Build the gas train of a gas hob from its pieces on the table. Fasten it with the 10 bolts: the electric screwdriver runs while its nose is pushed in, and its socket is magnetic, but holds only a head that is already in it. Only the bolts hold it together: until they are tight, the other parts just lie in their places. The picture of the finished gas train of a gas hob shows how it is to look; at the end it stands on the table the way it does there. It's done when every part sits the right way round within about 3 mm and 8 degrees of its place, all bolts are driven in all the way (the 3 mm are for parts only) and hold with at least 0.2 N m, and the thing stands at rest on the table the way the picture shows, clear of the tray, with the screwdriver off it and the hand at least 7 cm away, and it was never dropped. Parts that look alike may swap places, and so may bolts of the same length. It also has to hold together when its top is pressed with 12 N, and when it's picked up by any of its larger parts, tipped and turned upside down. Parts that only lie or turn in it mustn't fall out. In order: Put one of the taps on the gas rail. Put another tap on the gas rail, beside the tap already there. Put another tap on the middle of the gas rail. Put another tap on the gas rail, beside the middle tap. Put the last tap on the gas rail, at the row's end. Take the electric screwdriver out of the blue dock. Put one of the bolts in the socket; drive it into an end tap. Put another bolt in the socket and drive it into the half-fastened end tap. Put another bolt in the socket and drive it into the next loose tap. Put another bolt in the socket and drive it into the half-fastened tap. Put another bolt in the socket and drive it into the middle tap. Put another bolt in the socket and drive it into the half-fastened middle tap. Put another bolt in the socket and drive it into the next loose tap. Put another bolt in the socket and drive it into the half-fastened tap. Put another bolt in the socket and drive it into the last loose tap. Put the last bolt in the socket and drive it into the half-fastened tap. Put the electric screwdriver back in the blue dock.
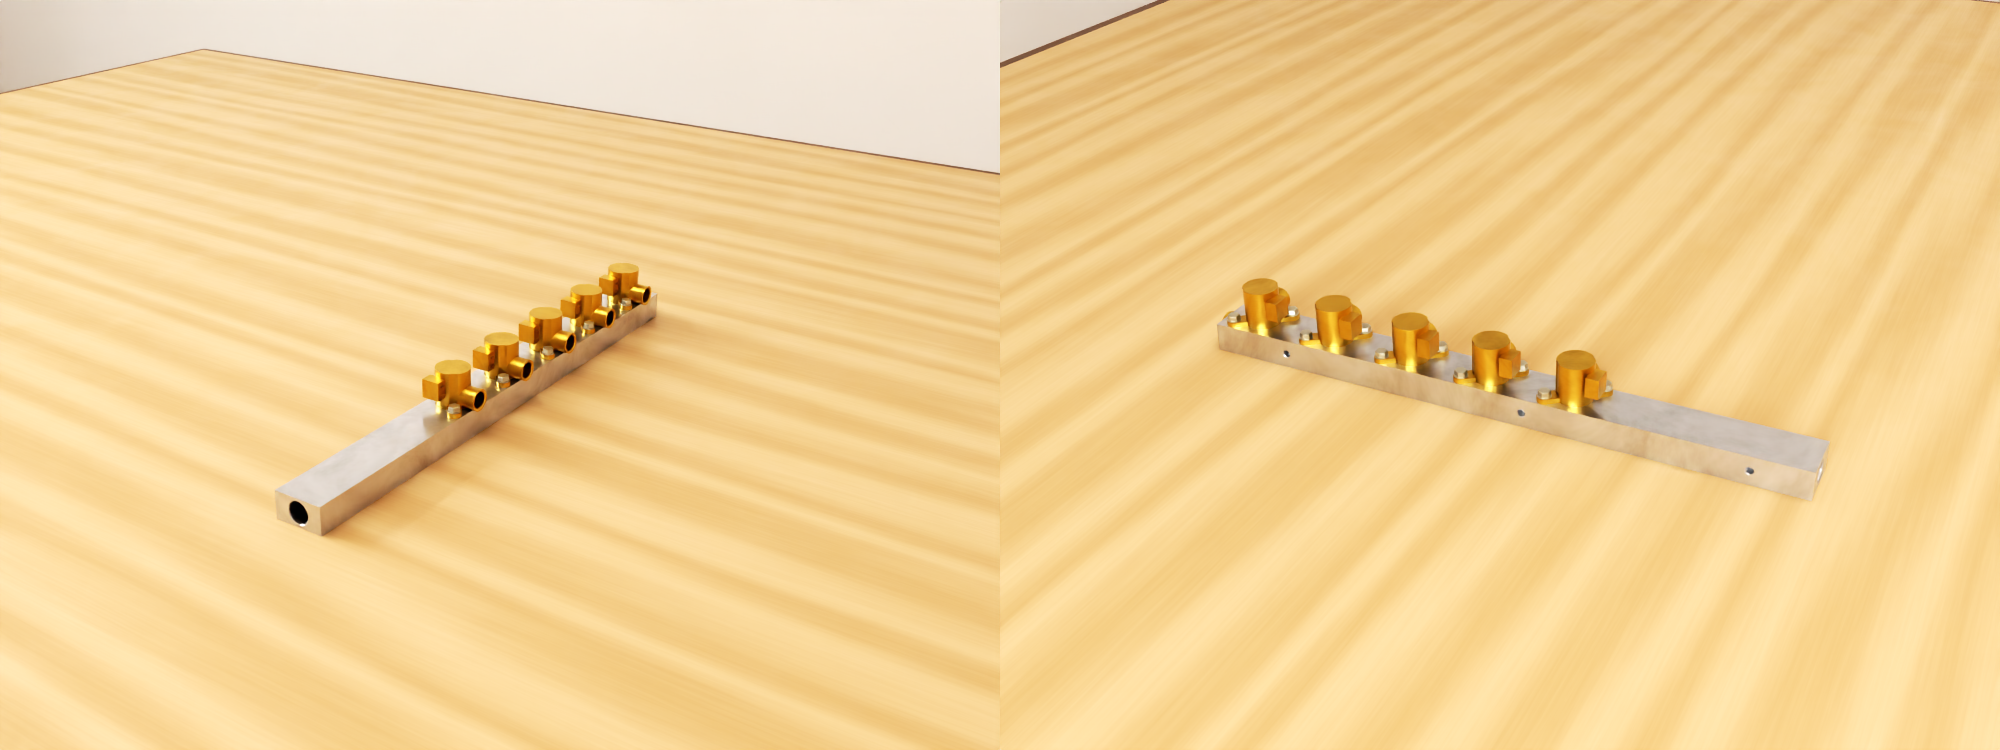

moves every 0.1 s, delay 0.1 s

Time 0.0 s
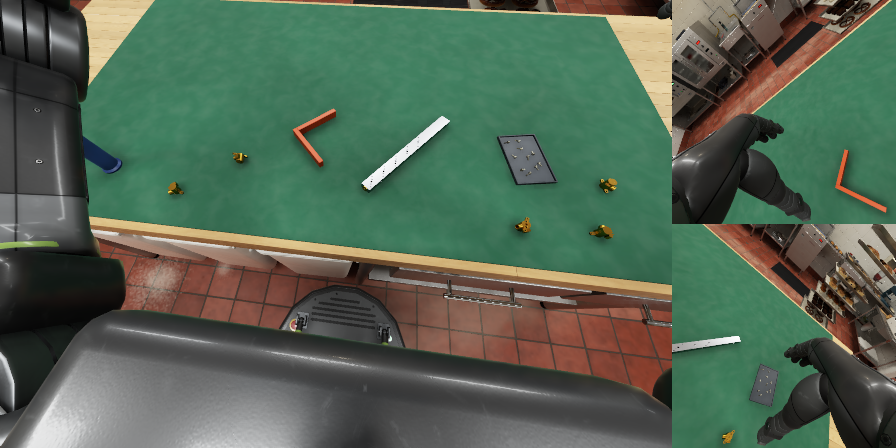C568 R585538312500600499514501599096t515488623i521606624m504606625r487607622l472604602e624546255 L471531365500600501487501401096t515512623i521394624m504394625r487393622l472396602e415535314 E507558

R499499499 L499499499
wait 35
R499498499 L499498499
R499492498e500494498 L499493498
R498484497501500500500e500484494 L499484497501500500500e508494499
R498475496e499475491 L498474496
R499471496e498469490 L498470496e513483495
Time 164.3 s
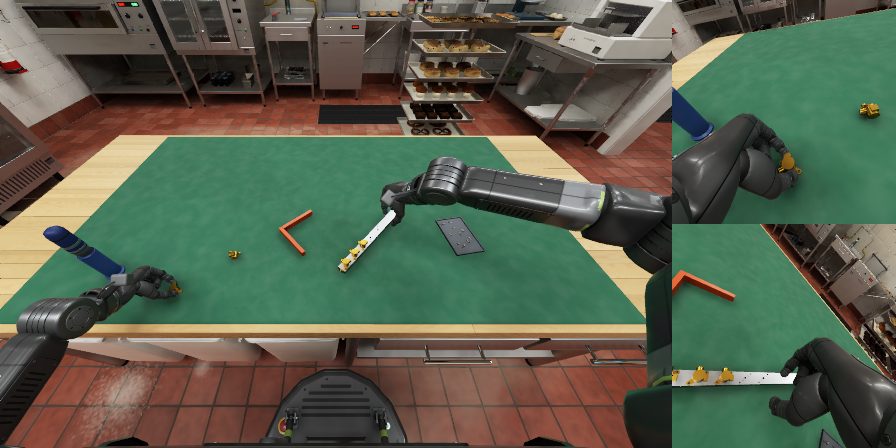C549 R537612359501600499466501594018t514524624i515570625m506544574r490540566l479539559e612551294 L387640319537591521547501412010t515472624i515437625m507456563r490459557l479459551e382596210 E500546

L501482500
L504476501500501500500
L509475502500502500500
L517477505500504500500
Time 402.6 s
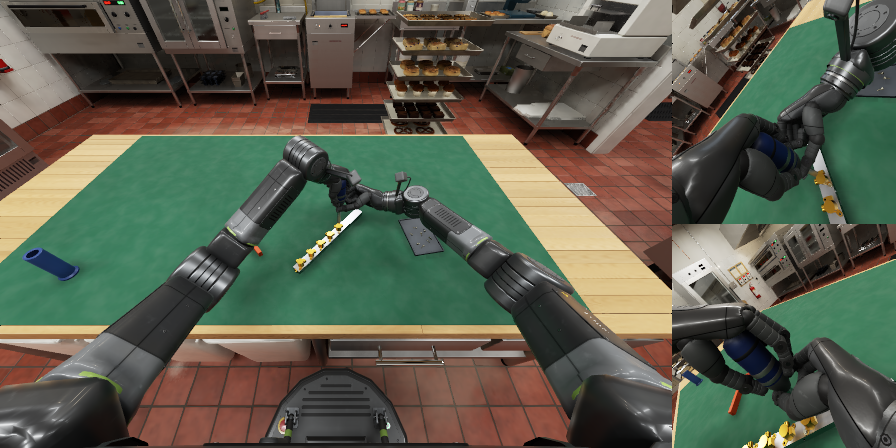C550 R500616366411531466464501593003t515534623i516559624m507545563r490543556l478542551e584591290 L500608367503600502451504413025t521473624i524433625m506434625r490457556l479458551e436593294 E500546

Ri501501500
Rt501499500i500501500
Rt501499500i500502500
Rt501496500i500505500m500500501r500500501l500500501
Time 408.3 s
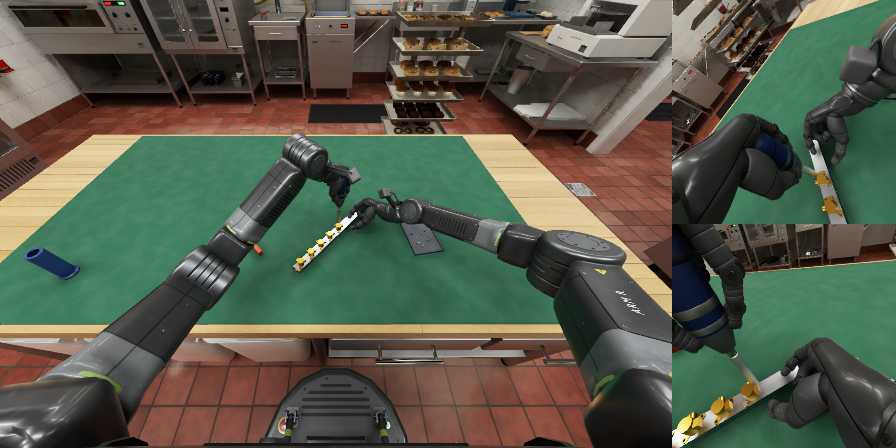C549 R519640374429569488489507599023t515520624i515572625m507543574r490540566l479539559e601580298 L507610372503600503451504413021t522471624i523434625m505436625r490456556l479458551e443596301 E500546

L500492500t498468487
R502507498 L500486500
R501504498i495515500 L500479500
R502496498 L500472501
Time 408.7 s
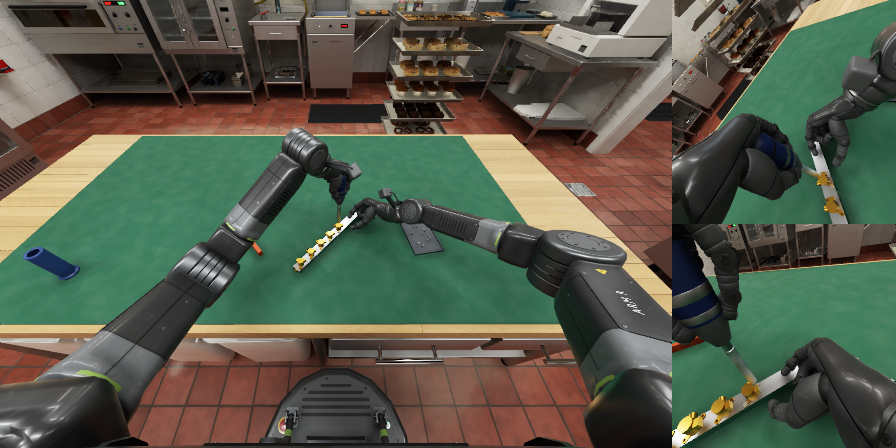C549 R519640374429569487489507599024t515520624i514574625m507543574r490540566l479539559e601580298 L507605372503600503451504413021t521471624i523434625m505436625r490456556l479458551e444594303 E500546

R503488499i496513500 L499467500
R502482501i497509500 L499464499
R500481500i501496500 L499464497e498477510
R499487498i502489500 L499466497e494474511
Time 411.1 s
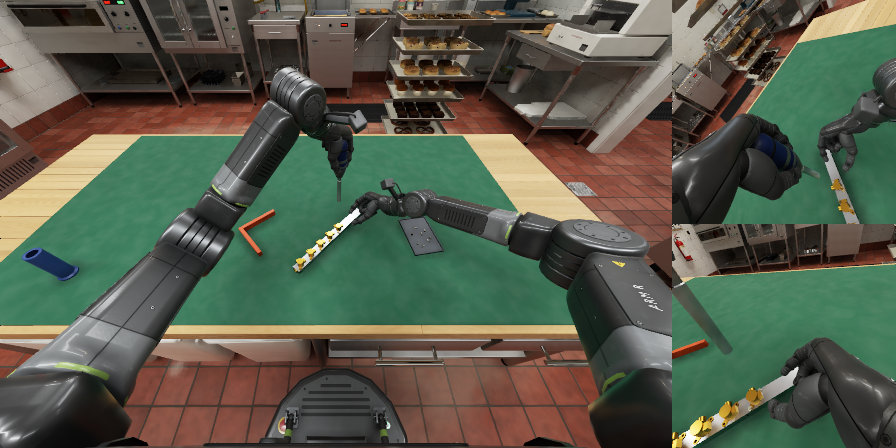C550 R512630368430570486489509599023t515520624i515573626m507543574r490540566l479539559e597571293 L500580367503600502451504413021t521471624i524434625m505436625r490456556l479458551e437576303 E500546

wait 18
Lm500518491
hold
hold
hold
hold
hold
hold
hold
hold
hold
hold
hold
hold
hold
hold
hold
hold
hold
Lt499469488
hold
hold
hold
hold
hold
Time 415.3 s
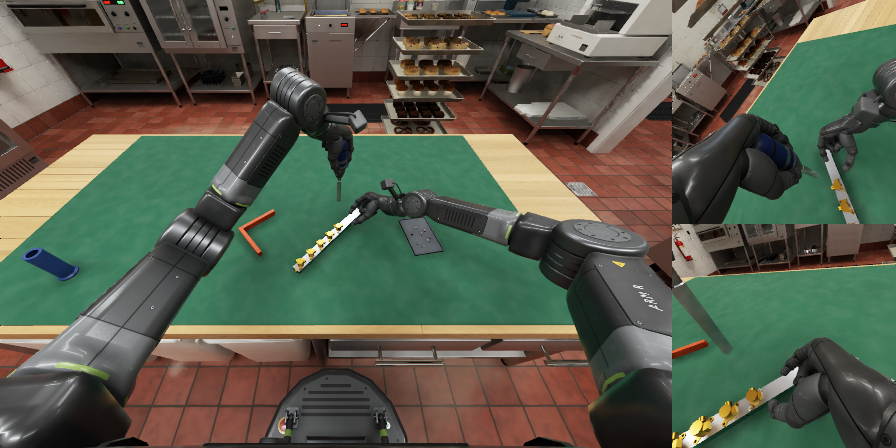C550 R512630368430570486489509599023t515520624i515573626m507543574r490540566l479539559e597571293 L500580367503600502451504413021t521471624i523435625m505436625r490456556l479458551e437576303 E500546

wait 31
Li498514496
hold
hold
hold
hold
hold
Rt500497501i500505501
Rt499487502i499516501
Rt500476501i500526500
Rt500473498i500526497
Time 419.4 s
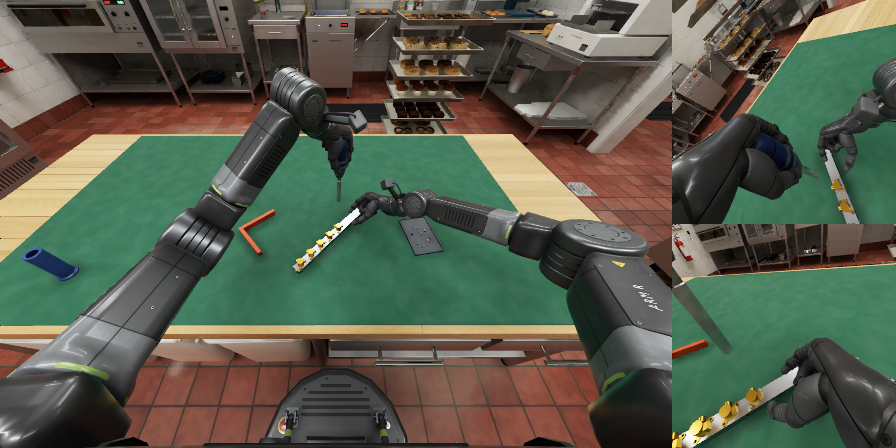C550 R512630368430570486489509599036t514512626i515584627m507543574r490540566l479539559e597571293 L500580367503600502451504413021t521471624i523434625m505436625r490456556l479458551e437576303 E500546

Rt501480497
hold
hold
hold
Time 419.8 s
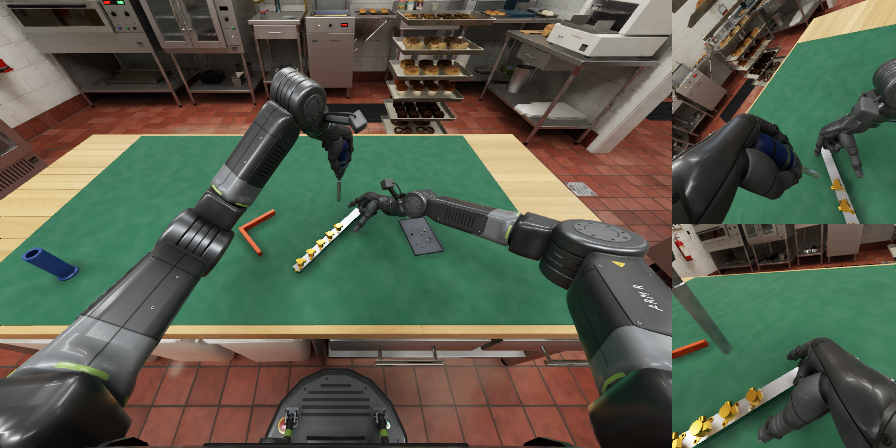C550 R512630368430570486489509599072t515488623i515605624m507543574r490540566l479539559e597571293 L500580367503600502451504413021t521471624i523434625m505436625r490456556l479458551e437576303 E500546

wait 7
R500497499t500503501i500496501
R501494499500500499500t500509501i500491501
R505492499501501497500t500511501i500489501 L499498498
R512491497501501494500t500512501i500487496e507480501
R520492496501502491500t500509497i500487489
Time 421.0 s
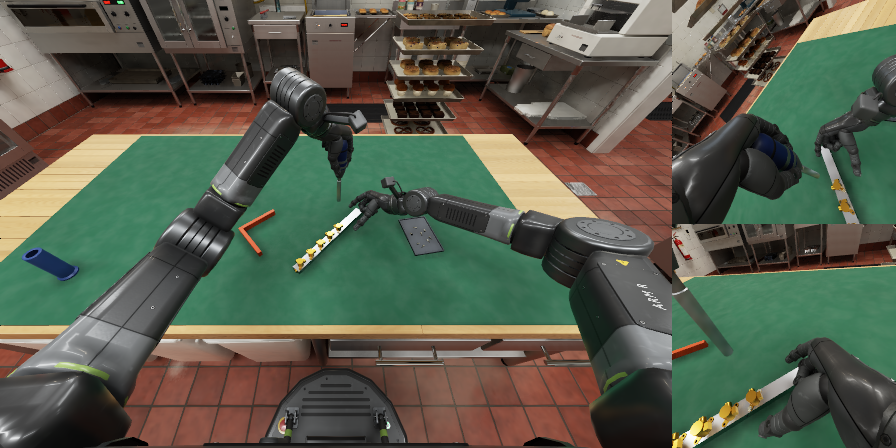C550 R514629368431572487490508599056t516498624i515594625m507543574r490540566l479539559e598567293 L500580367503600502451504413021t521471624i523434625m505436625r490456556l479458551e437577303 E500546

R528493497502502488500t500511491i501487483
R533497496502503485500t500512484i501489487
R536500496503503483500t500510485i501490493
R537502496503503483500t501510490i501490498
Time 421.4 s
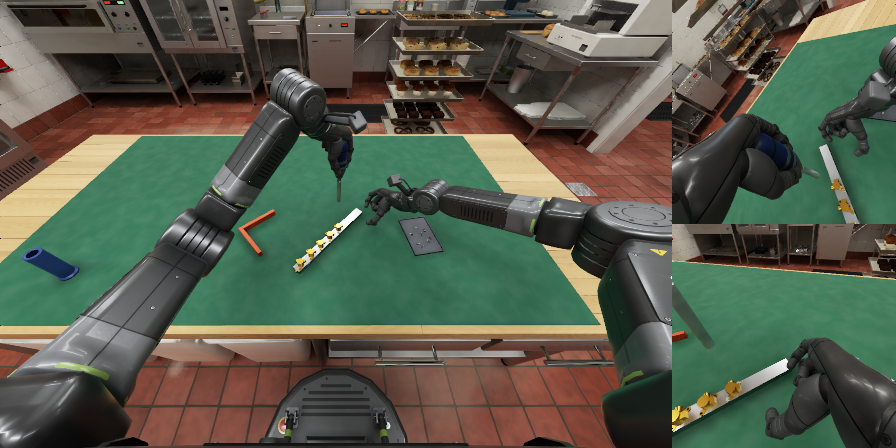C550 R524627368442581490494507600035t516511616i516578609m507543574r490540566l479539559e602559292 L500580367503600502451504413021t521471624i523434625m505436625r490456556l479458551e437577303 E500546

R538502496502503483500t501511496i501489500e510487493 L499498499
R537501496502503482500t501510499i501488500
R536502496502503482500t501510500i501495500
R535503496502503483500i501495500
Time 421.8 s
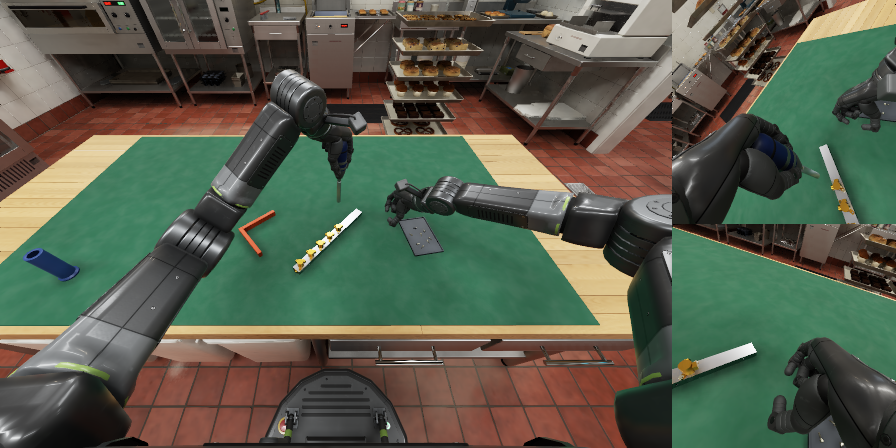C550 R542629367466594496500504600014t517525607i518563608m507543574r490540566l479539559e608554288 L500581367503600502451504413021t521471624i523434625m505436625r490456556l479458551e437577303 E500546

R537502496502503483500t500505500
R536503496503503483500i500499500e506494495
R532506497502502484500t500501498i501493497m500500499r500500499l500501499
R525509497502502487500t501508495i502488494m500500497r500500497l500500498
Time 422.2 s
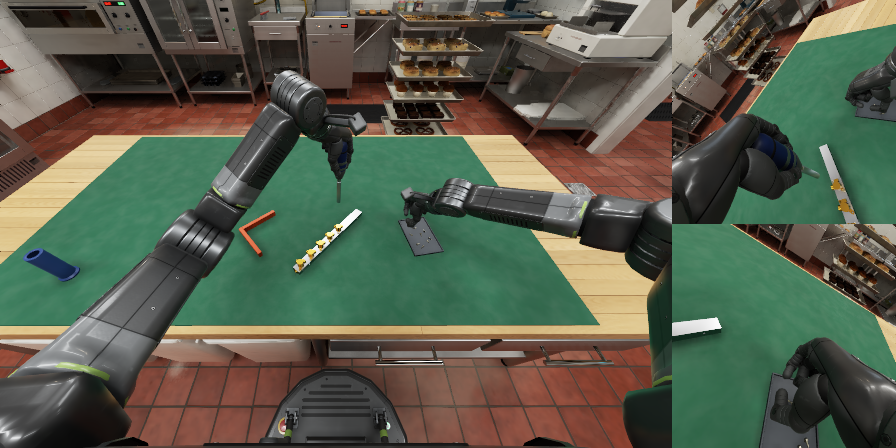C550 R557631366486599500505500600006t517531607i518561608m507543574r490540566l479539559e611552286 L500581367503600502451504413021t521471624i523434625m505436625r490456556l479458551e437577303 E500546

R518512497501502490500t502515491i503483490l500500497
R512513497501501494500t500497501i499505502m499500500r500500499l500500499
R506510498t500497504i498510505m500500502r500500502l500500502
R501507498500500499500m500500502l500500502
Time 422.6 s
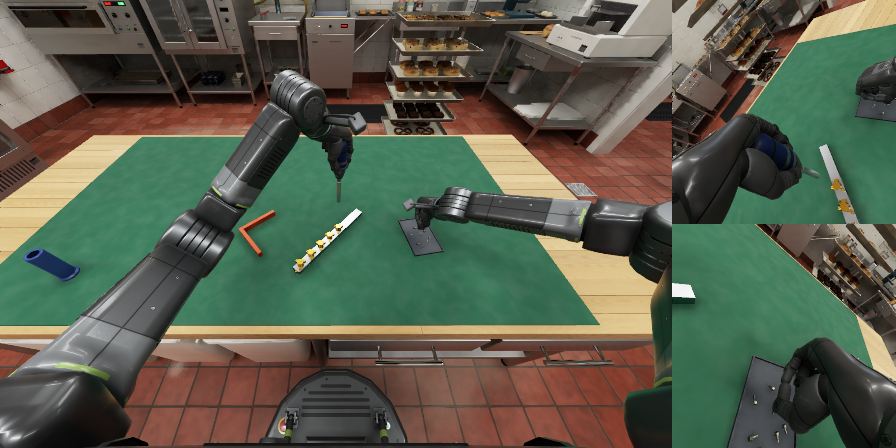C550 R566637366500600503507497600000t518536604i520553605m506543572r490540564l479539557e611554285 L499581367503600502451504413021t521471624i523434625m505436625r490456556l479458551e436577303 E500546

R499503499m500500502r500500502l500500502
hold
hold
hold
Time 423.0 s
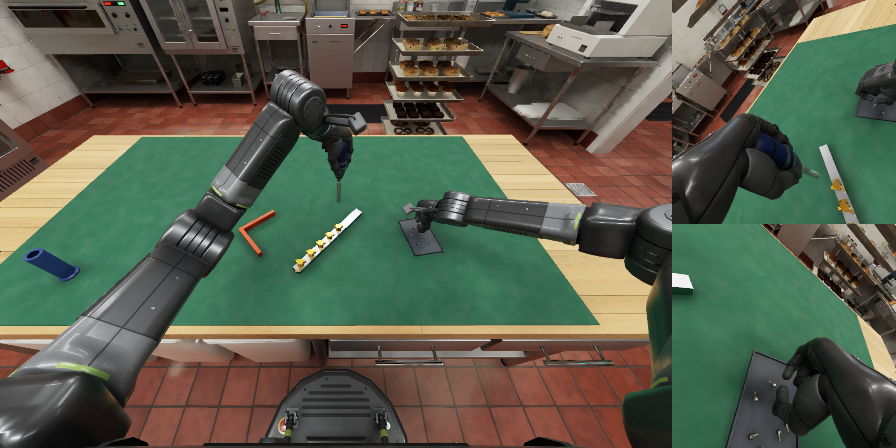C550 R566638366501600502507498600002t518535607i518560608m506543575r490540566l479539560e611555286 L499581367503600502451504413021t521471624i523434625m505436625r490456556l479458551e436577303 E500546

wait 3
Lm500518490
hold
Lt498469488
Lm502517491
hold
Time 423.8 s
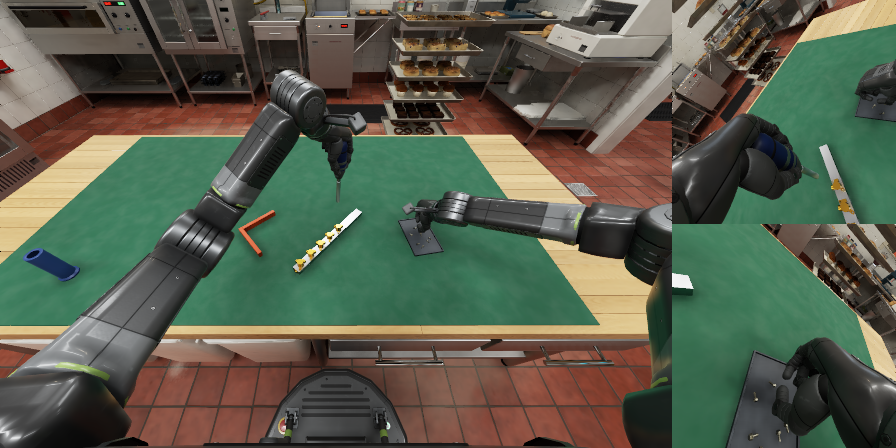C550 R566638366501600502507498600002t518535607i518560608m506543575r490540566l479539560e611555286 L500581367503600502451504413021t521471624i523434625m503436624r490456556l479458551e436577303 E500546

hold
Lm499519490
Li498514495
hold
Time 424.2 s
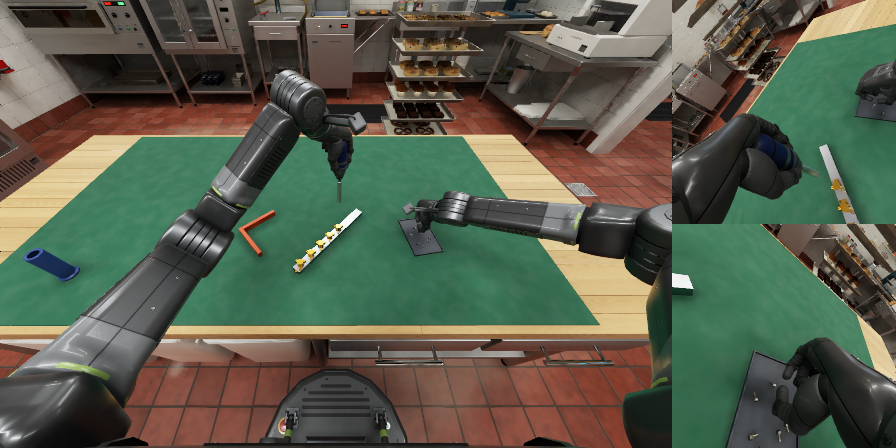C550 R566638366501600502507498600002t518535607i518560608m506543575r490540566l479539560e611555286 L500581367503600502451504413022t521471624i524434625m505436625r490456556l479458551e436577303 E500546

Lm502518491
hold
hold
hold
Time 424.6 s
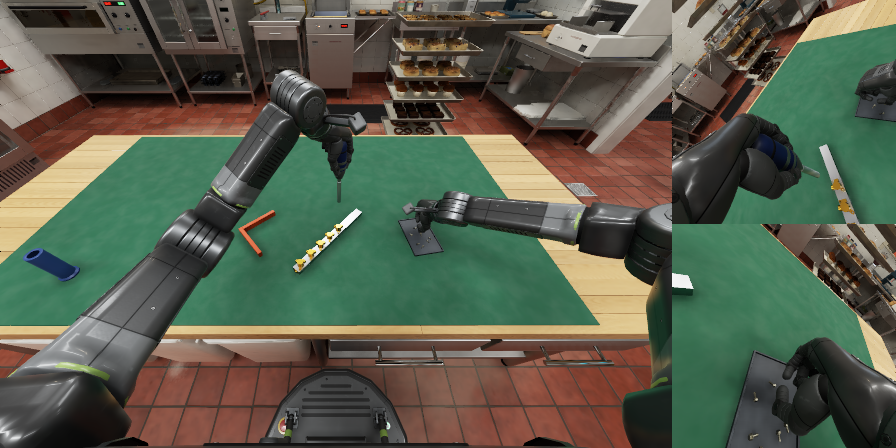C550 R566638366501600502507498600002t518535607i518560608m506543575r490540566l479539560e611555286 L500581367503600502451504413022t520472624i524435625m506435625r490456556l479458551e436577303 E500546

Lt500468487i498513496
hold
hold
Lm498519490
hold
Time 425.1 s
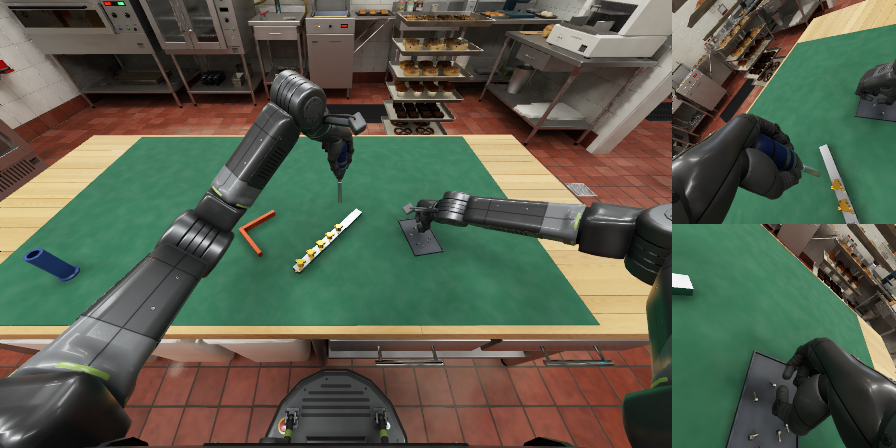C550 R566638366501600502507498600002t518535607i518560608m506543575r490540566l479539560e611555286 L500581367503600502451504413022t520472624i525435625m506435625r490456556l479458551e436577303 E500546

hold
Lt501468487m501518491
hold
hold
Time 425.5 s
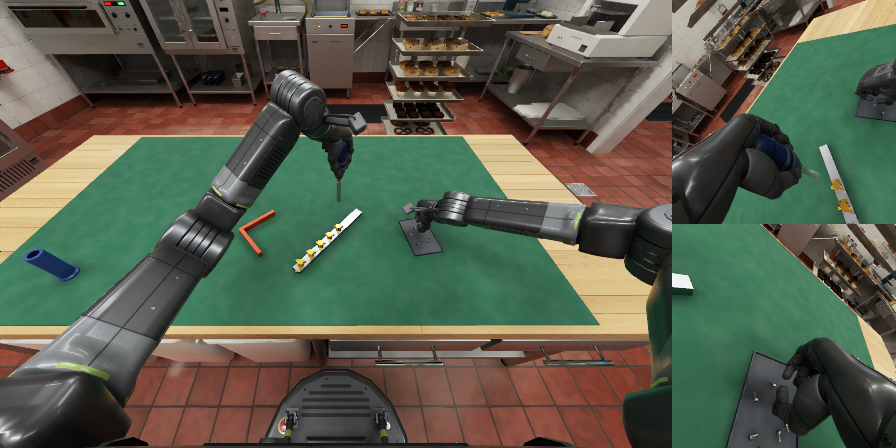C550 R566638366501600502507498600002t518535607i518560608m506543575r490540566l479539560e611555286 L500581367503600502451504413021t521472624i524435625m504436624r490456556l479458551e436577303 E500546

hold
hold
Li497514496
hold
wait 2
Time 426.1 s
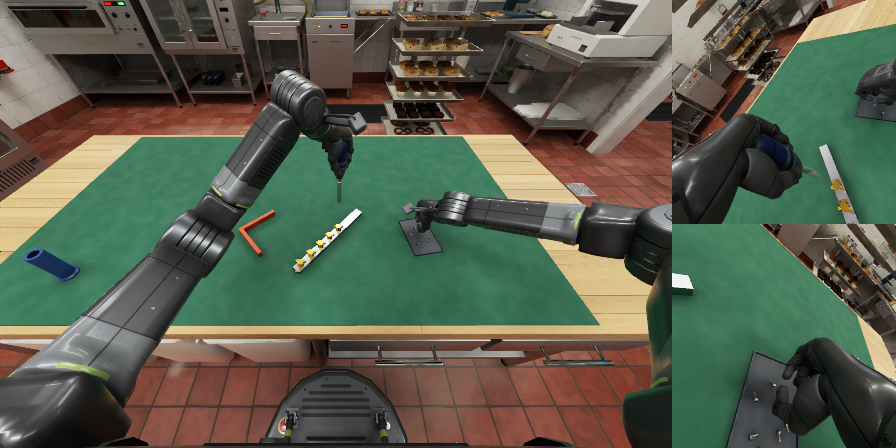C550 R566638366501600502507498600002t518535607i518560608m506543575r490540566l479539560e611555286 L500581367503600502451504413021t521471624i524434625m505436624r490456556l479458551e436577303 E500546

Li498515495
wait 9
R499500499 Lt499468487
R498502499
R497503500
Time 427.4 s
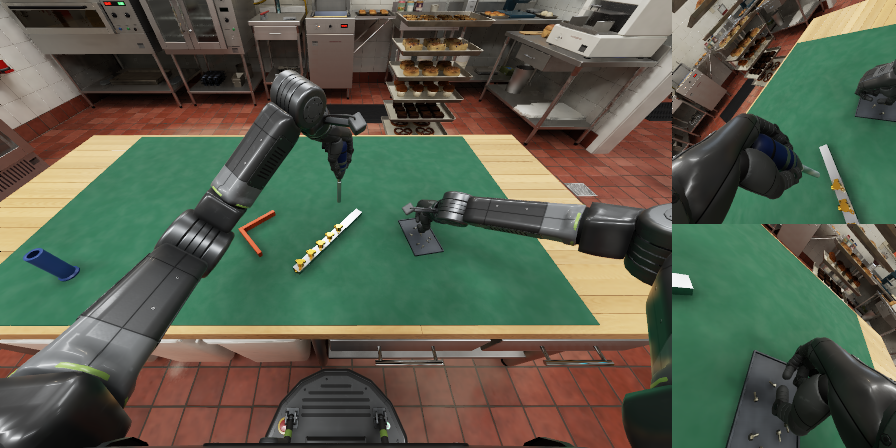C550 R566639366501600502507498600002t518535607i518560608m506543575r490540566l479539560e611555286 L500581367503600502451504413021t521471624i524434625m505436624r490456556l479458551e436577303 E500546

R497504500
R497504500
R497505499
R497504500
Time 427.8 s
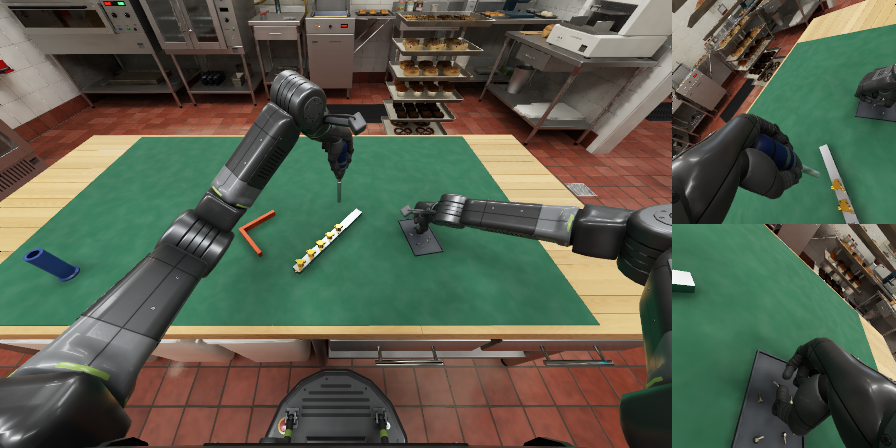C550 R565641366500600502507498600002t518535607i518560608m506543575r490540566l479539560e609556287 L500581367503600502451504413021t521471624i524434625m505436624r490456556l479458551e436577303 E500546

R498504500
R498504500
R499504499
R499504499
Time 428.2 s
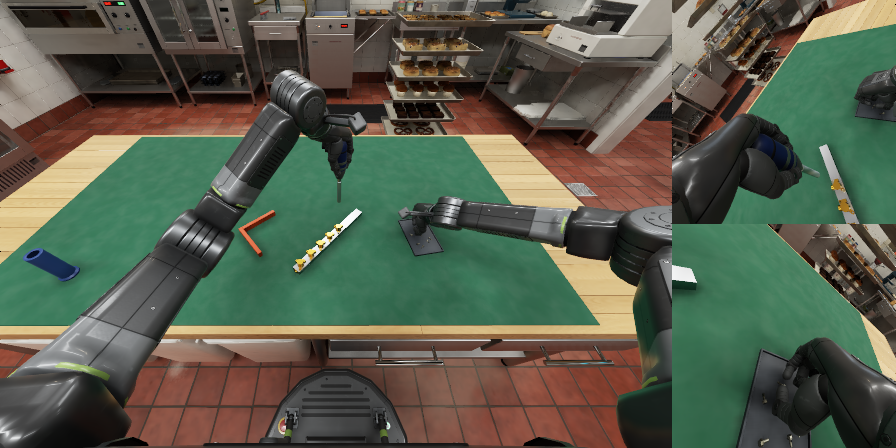C550 R565644366501600502507498600002t518535607i518560608m506543575r490540566l479539560e609558287 L500581367503600502451504413021t521471624i524434625m505436624r490456556l479458551e436577303 E500546

R499504499
R498505499
R499504499
R500498499
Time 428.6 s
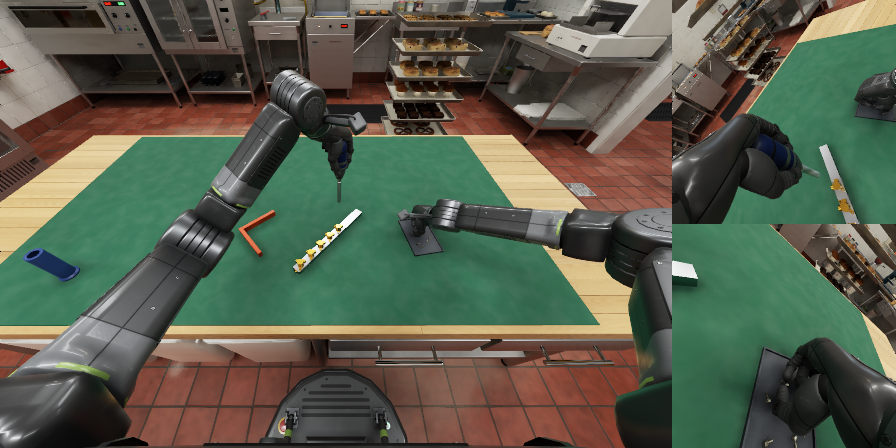C550 R565645367500600503507497600002t518535606i518560607m506543575r490540566l479539560e608559287 L500581367503600503451504413021t521471624i524434625m505436624r490456556l479458551e436577303 E500546

Rt500499501
hold
hold
hold
hold
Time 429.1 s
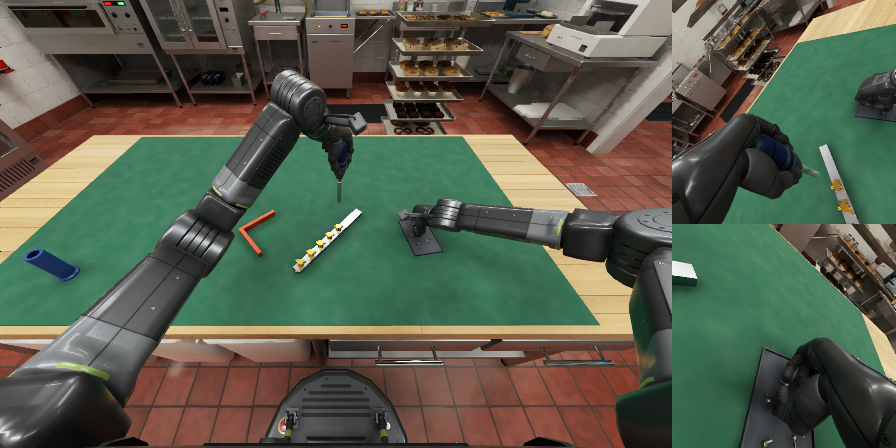C550 R565645367500600502507498600002t518534606i518560608m506543575r490540566l479539560e608559287 L500581367503600502451504413021t521471624i524434625m505436624r490456556l479458551e437577303 E500546

R499500499 Lm501517492
R499502499
hold
R499502499 Lm500518491
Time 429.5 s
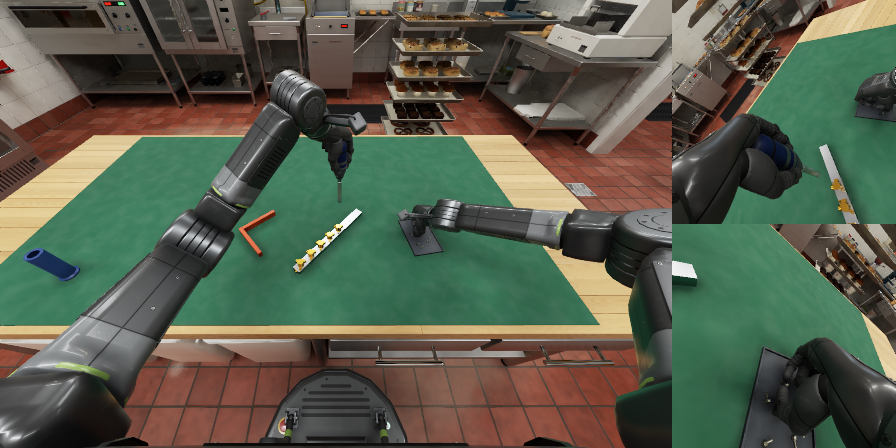C550 R565645367500600503507497600002t518534606i518560608m506543575r490540566l479539560e608559287 L500581367503600503451504413022t521471624i524434625m506436625r490456556l479458551e437577303 E500546

Rt500501500i500499500
Rt500503499i500497499m500500498r500500499l500500499
R499501498t501506498i501495498m500500497r500500497l500500497
Ri501495498m500500497
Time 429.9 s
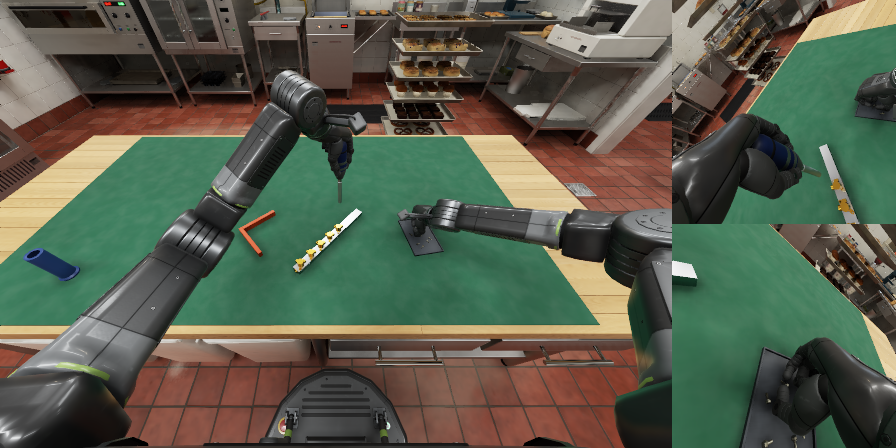C550 R565645367500600503507497600000t517536605i518558607m506543573r490540565l479539559e608559288 L500581367503600502451504413022t521471624i525435625m507435625r490456556l479458551e437577303 E500546

Rm500500497r500500497l501500497 Lt500468487
Rt500502499m500500497r500500497l501501498
R499500499t500502500i500498500m500500497l501501498
Ri500497500m500500497r500500497l500500498
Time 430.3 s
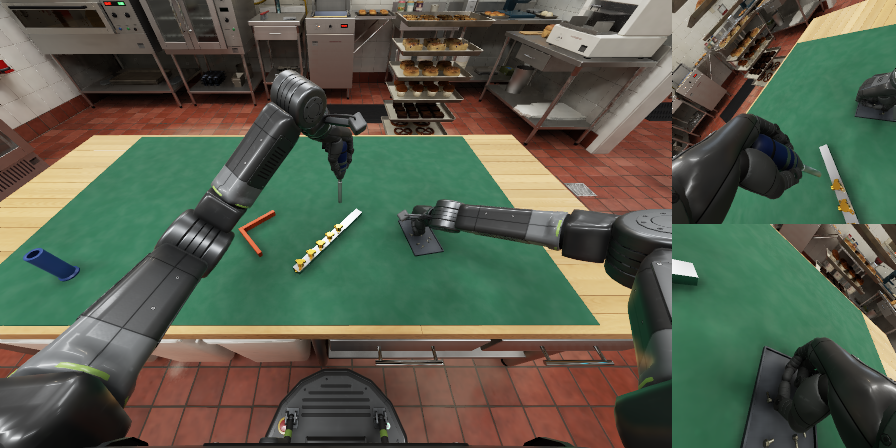C550 R565645366500600502507498600000t518540604i519555605m506543569r490540561l480540555e608559287 L500581367503600502451504413022t522471624i525435625m507436625r490456556l479458551e437577303 E500546

R499501499t500502500m500500497l500500498
Rt500503499m500500497r500501497l500500498
Ri500497499m500500497l500501498
Rt500504499m500500497r500501498
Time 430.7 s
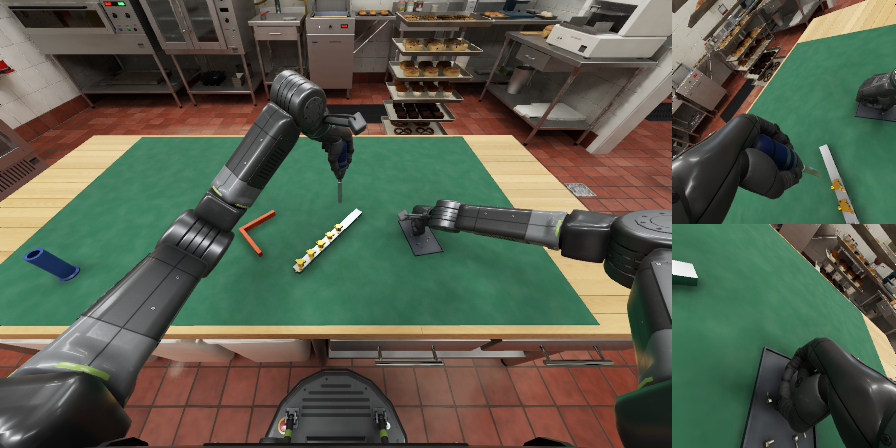C550 R565645367500600503507497600000t518540604i519554606m506544565r490541558l479540553e608559288 L500581367503600502451504413022t522471624i525435625m507436625r490456556l479458551e437577303 E500546

Rm500501498
R500501499r499501499l500501499
Rm500501499
R500501499i501496499r500501499l499501499 Lt500468487
Rr500501499
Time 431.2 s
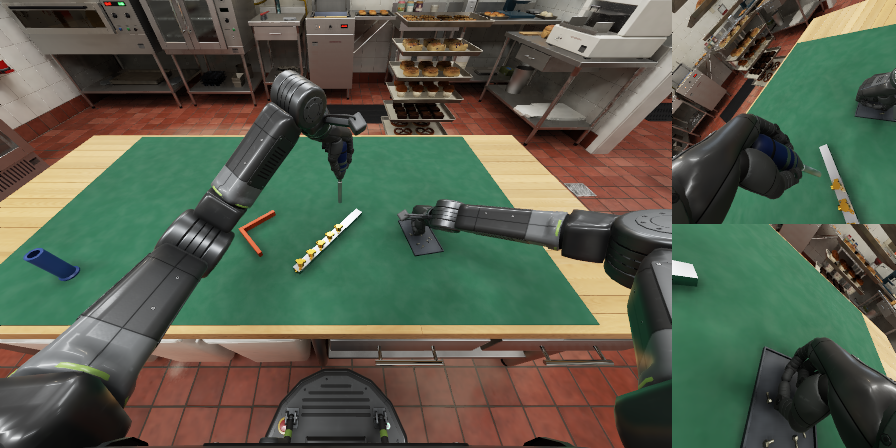C550 R565645367500600503507497600000t518541605i519554606m506545563r490542557l479542551e608559288 L500581367503600502451504413022t522471624i525435625m507436625r490456556l479458551e437577303 E500546

hold
hold
Re507559474
hold
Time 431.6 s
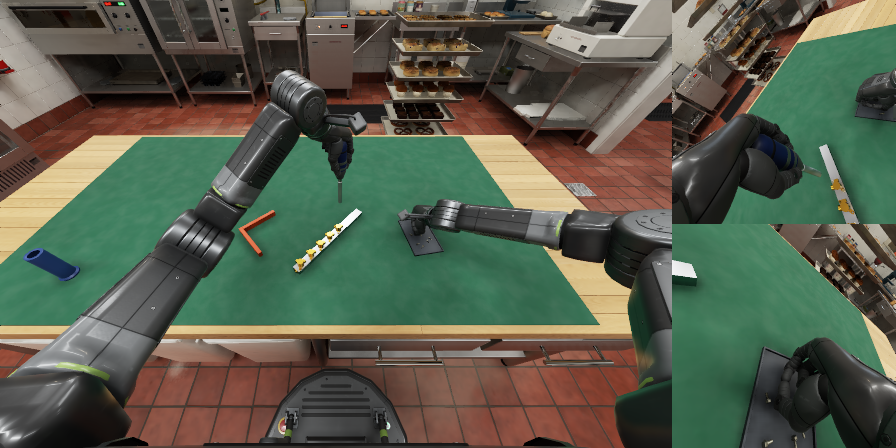C550 R565645367500600503507497600000t518540605i520554607m506545563r490543556l478542551e608559287 L500581367503600502451504413022t522471624i525434625m507436625r490456556l479458551e437577303 E500546

Rt500505498i500496498
R508500497t500502500i500499500 Lt500468487
R501499498m500500501r500500501l501500501
R500494499m500500502l501499502
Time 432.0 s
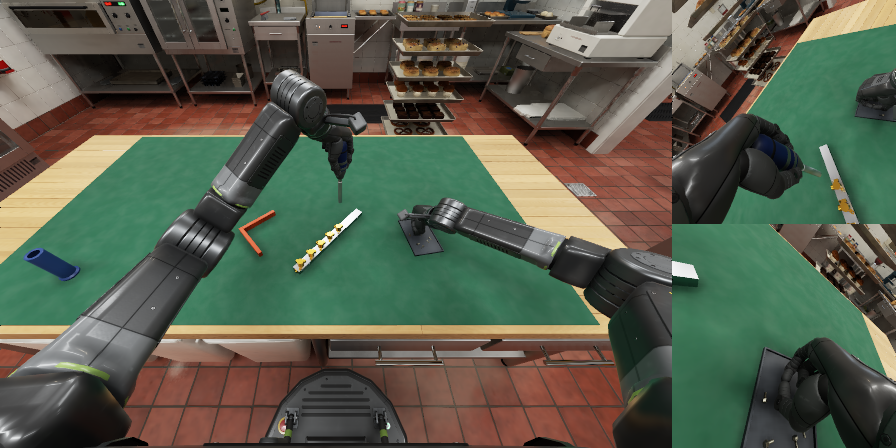C550 R565645367500600503507497600000t518541605i519554607m506545563r490543556l478542551e610574281 L500581367503600503451504413022t522471624i525434625m507436625r490456556l479458551e437577303 E500546

R499487499i500498499m500500503r500500502
R499480500t500502499i500497499
R499478499
R500479499r500499501l500500501
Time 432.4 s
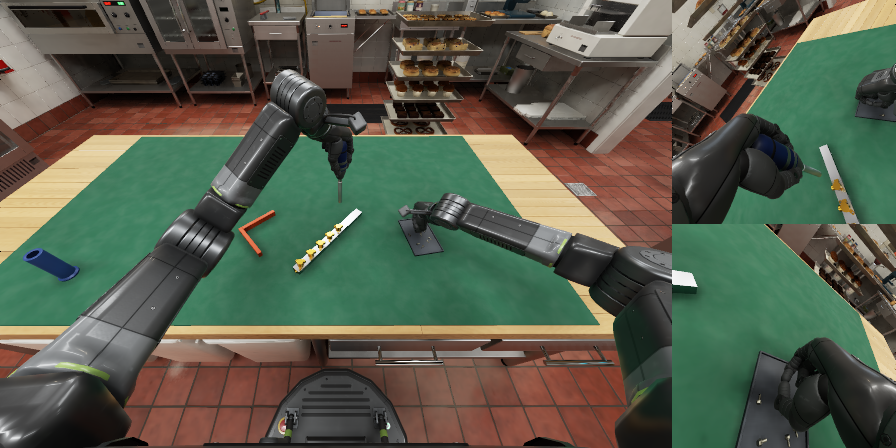C550 R564640366500600502507498600000t518541606i519554607m506545565r490543558l479541553e611572280 L500581367503600502451504413022t522471624i525434625m507436625r490456556l479458551e436577303 E500546

R499483499
R499488499
Lt500468487
hold
